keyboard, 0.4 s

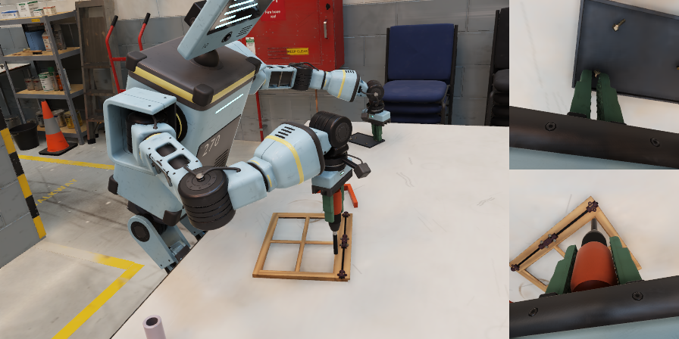R 124 561 933, 0 100 1, -59 1 -81, 38. L 431 739 1787, 8 100 6, -57 -1 82, 8. Base. Camera 755, -5 42 91, 99 11 0

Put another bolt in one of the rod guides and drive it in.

R> x38 L> a1 x8
